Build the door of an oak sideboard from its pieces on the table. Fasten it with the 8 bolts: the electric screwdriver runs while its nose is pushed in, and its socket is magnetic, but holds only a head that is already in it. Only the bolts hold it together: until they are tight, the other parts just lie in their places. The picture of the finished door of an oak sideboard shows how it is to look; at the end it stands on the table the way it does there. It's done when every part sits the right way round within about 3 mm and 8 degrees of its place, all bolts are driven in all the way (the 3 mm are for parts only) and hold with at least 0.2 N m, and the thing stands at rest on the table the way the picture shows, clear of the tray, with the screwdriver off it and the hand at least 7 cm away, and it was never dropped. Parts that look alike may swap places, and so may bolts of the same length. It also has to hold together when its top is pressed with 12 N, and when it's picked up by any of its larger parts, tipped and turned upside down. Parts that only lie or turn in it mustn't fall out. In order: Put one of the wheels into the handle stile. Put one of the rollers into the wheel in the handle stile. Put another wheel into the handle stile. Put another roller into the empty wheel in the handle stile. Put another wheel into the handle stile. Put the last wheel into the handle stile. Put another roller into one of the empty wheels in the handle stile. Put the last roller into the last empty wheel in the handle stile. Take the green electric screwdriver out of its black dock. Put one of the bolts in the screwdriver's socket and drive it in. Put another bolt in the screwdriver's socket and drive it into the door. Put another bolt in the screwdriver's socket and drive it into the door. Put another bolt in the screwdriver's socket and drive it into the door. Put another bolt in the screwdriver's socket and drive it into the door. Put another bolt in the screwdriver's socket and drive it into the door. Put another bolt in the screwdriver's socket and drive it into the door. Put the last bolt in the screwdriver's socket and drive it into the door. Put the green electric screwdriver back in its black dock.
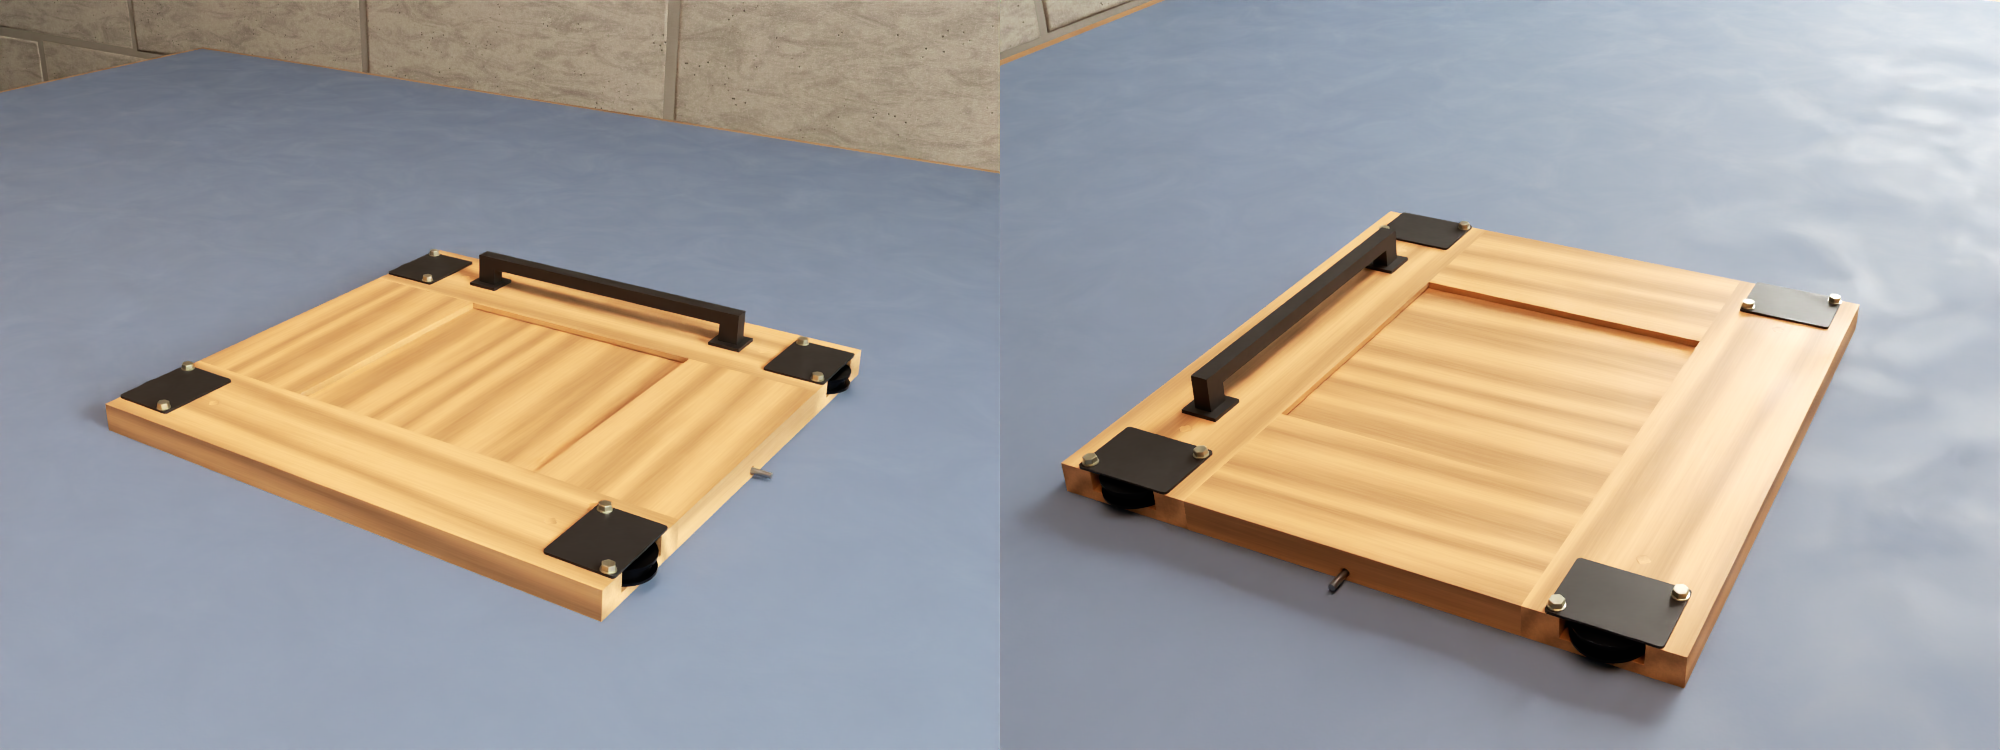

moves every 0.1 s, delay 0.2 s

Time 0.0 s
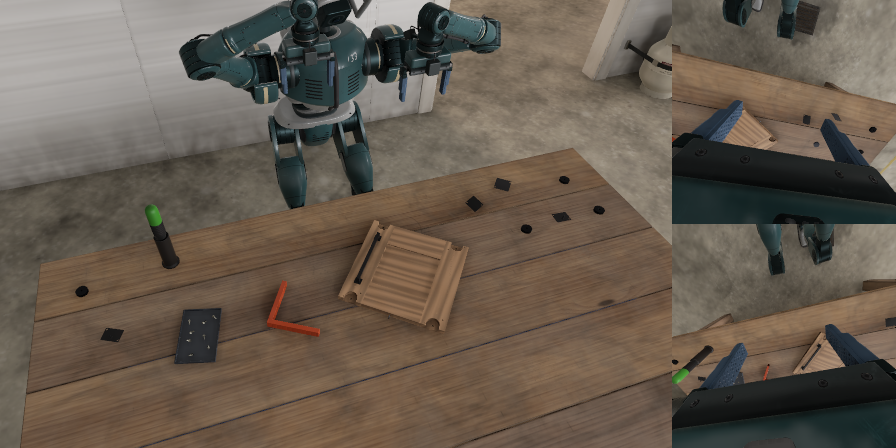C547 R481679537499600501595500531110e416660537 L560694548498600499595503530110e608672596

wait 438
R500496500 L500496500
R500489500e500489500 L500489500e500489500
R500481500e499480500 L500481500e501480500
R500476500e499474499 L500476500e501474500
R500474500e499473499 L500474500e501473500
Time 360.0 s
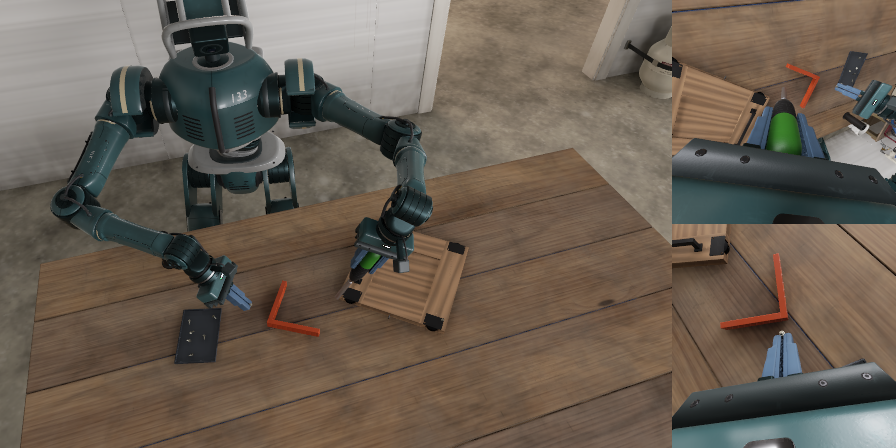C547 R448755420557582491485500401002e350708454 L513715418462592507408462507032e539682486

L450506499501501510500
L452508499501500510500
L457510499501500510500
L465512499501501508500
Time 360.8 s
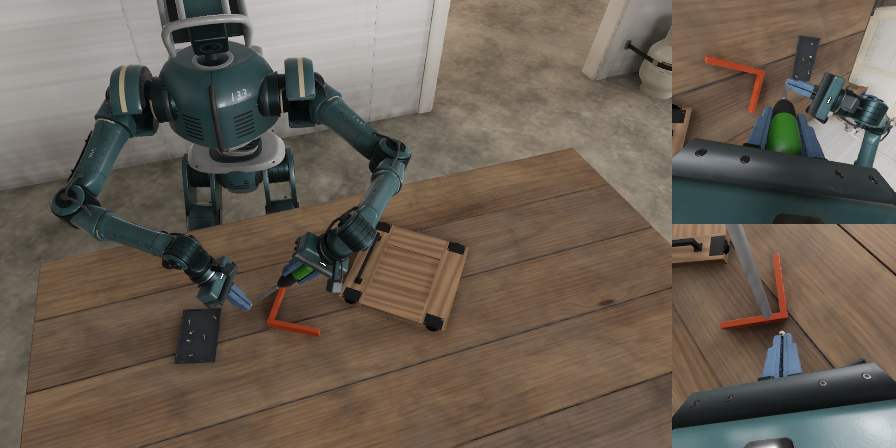C547 R448756420557582491485500401002e350708454 L477723418440579511421439507032e533693481

hold
hold
L500499500
hold
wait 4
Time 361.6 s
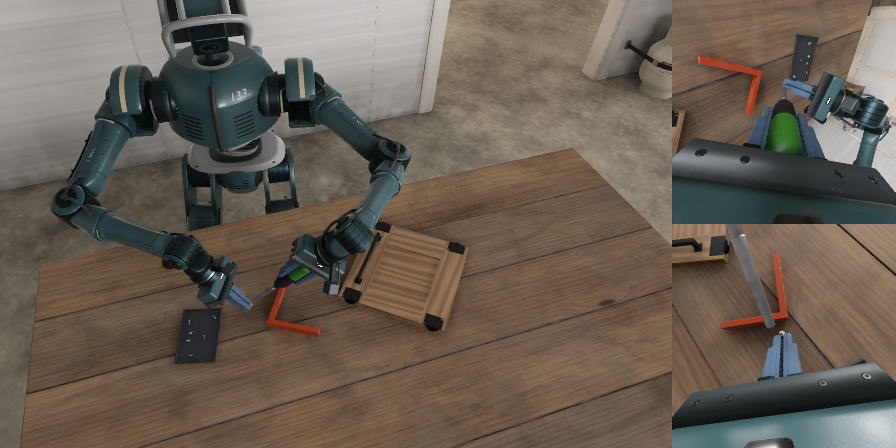C547 R448756420557582491485500401002e350708454 L475724418439579511422438507032e533694481

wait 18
L500500500
L499500499
L498501498
L498503497
L497504497
L497504497
L497504498
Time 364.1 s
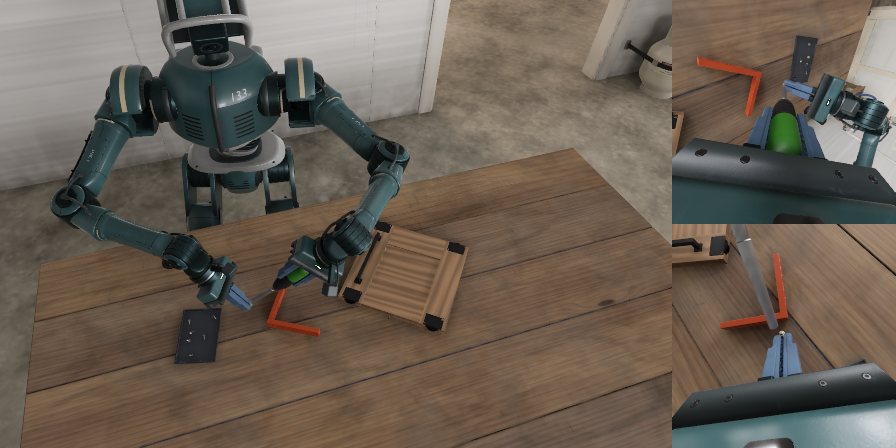C547 R448756420557582491485500401002e350708454 L475725417439579511422438507032e532694481

R500499500 L497503499
L498502500
L498502501
L498502501
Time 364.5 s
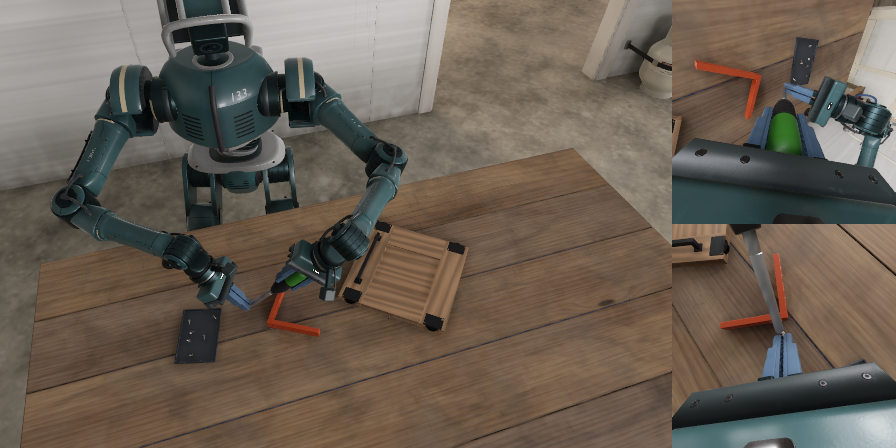C547 R448755420557582491485500401002e350708454 L473727416439578511422438507032e531695480

hold
hold
hold
L499501500
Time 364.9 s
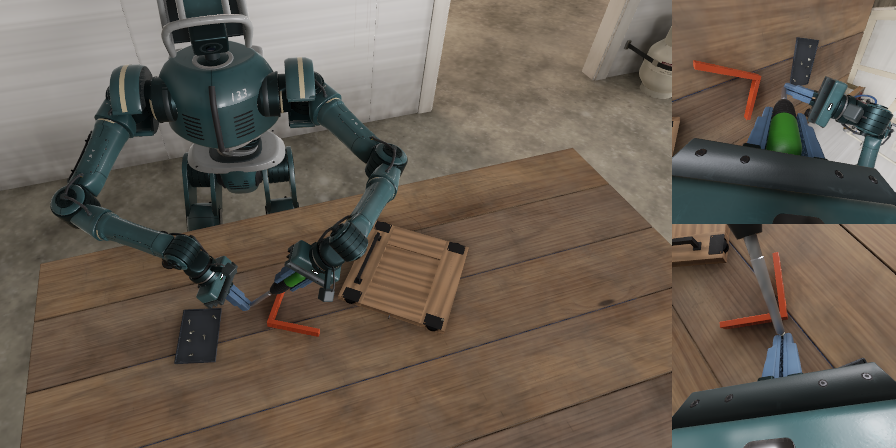C547 R448756420556582492485500401002e350708454 L473728416439578510422438507032e531695480

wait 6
L499500500
L498499500
L497499500499501501500
L497500500497503501500
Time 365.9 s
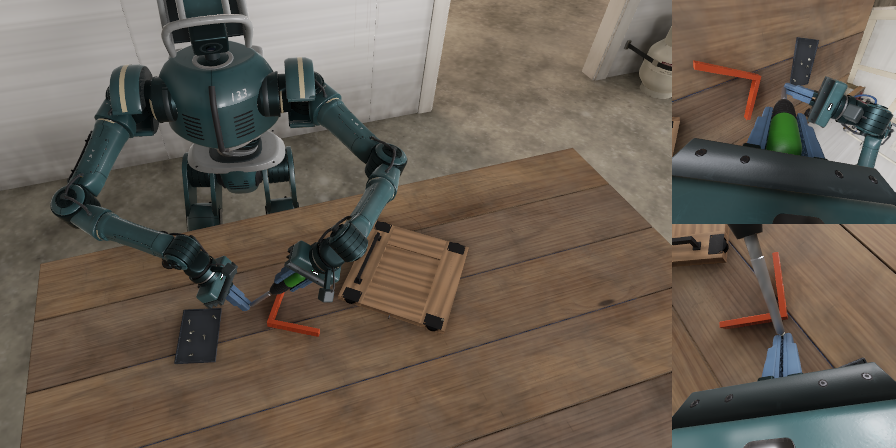C547 R448756420556582492485500401002e350708454 L473728416439579511422438507032e531695480

L499500500499502501500
L499499500503496500500
L499499500505494500500
L499500501501499501500
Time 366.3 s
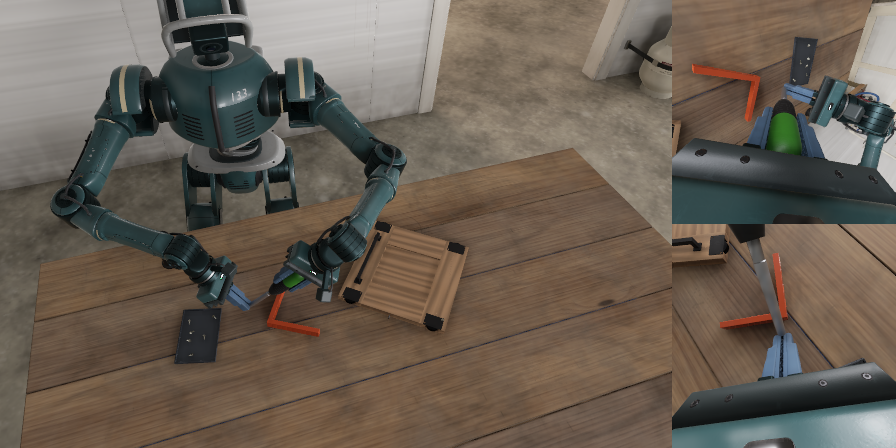C547 R448756420556582491485500401002e350708454 L472728416439579511422438509032e530695479

L500500501498502501500
hold
hold
hold
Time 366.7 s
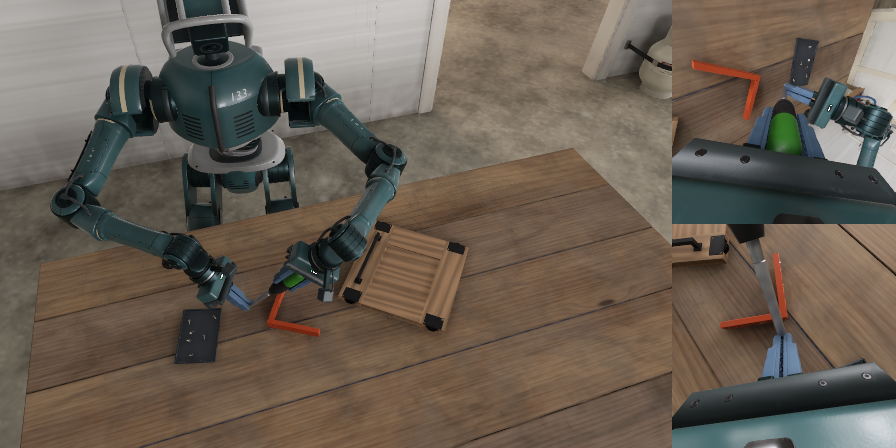C547 R448756420556582491485500401002e350708454 L472728416439578510422438507032e531695480

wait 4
R501500500500500500514
R500500500500500500510
R500500500
hold
hold
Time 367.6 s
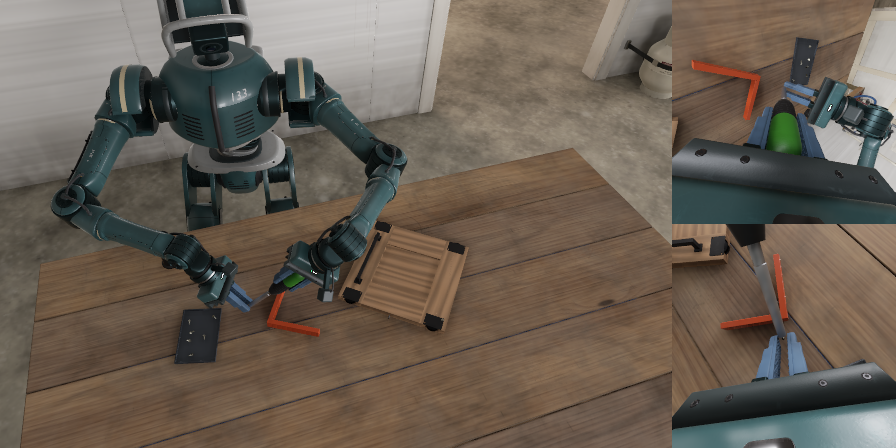C547 R449755420556582491485500401012e350708454 L472728416439578511422438507032e531695480

hold
L500499500
hold
hold
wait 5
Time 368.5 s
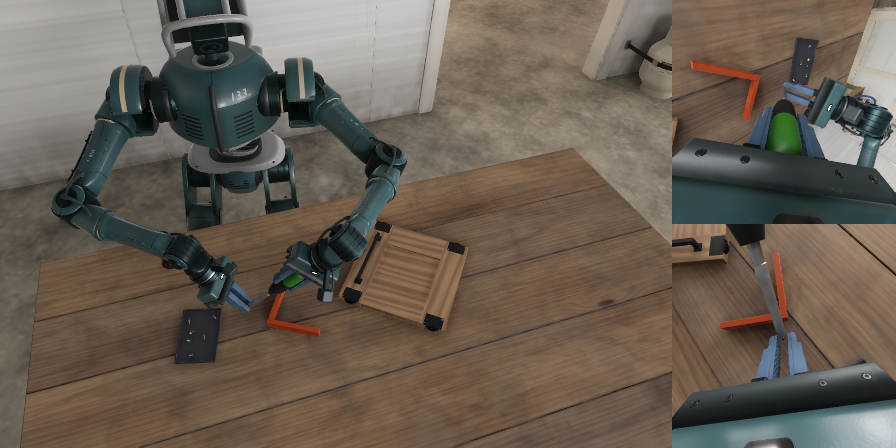C547 R448756420556582492485500401012e350708454 L472728416439578510422438507032e531696480

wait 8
R500499501 L501498500
R498498501 L502497500
R496496501499499500500 L505494500
R495494501499498501500 L510489499500500499500
R493494501498495502503 L517485498499500498500
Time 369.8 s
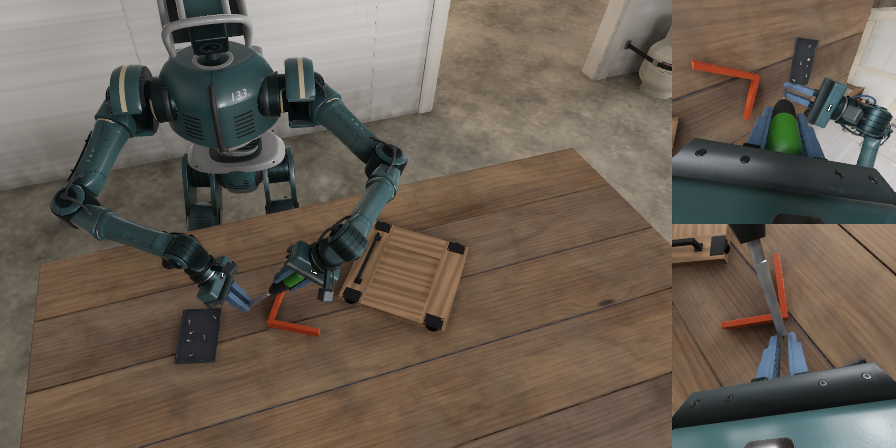C547 R448755420556582491485500401012e350708454 L473728416439578510422438507032e531695480

R490494500496492503500 L525483497499500496500
R489495500494490505495 L533483497499500493500
R488497499492487506500 L540485499498500491500
R488500499492485507500 L546488501498500490500
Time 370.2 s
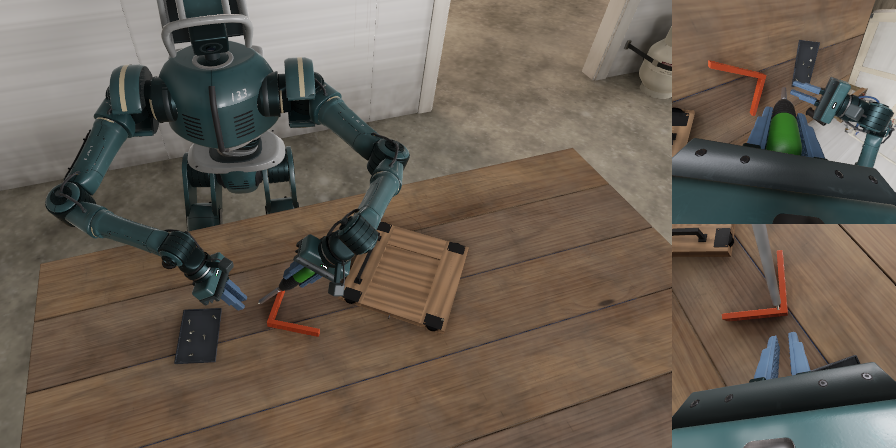C547 R445753420555583492493496400015e347706454 L480722415442581510420441507032e532692480

R487501498493485507500 L550490501498500489500
R487501498493485507500 L552493502498500489500
R487502498493484507500 L552497503499500488500
R488502499494484507500 L551501503499500488500
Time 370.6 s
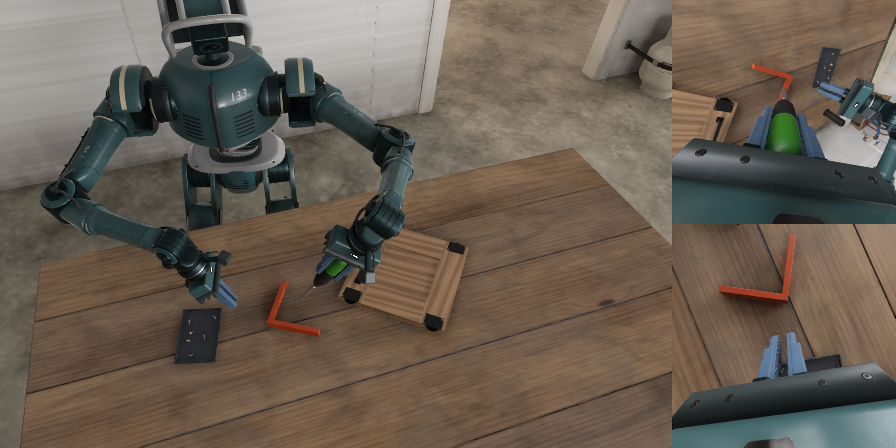C547 R439752420548588493515485402010e346702454 L500717415455589507412454509032e535685482

R488502498494484507500 L550503503498500488500
R488503498494485507500 L549505504498500488500
R488505498494485506500 L550506505498500488500
R488505498495484506500 L550508505498500488500
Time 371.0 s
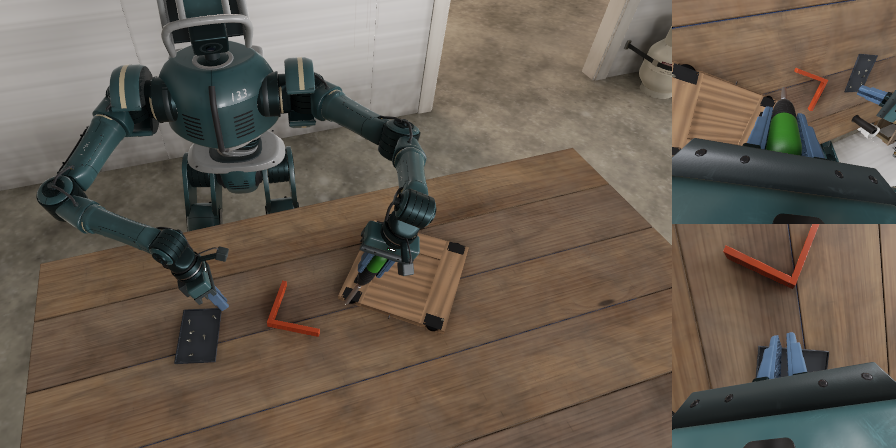C547 R433753419540592495540478411010e346700453 L523717417471596505405471510032e538681485

R488504498495483507500 L550513504498500488500
R489503499496484507500 L544517502498500489500
R488504499496484506500 L537519502498500490500
R488505498496483506500 L526517501499500492500
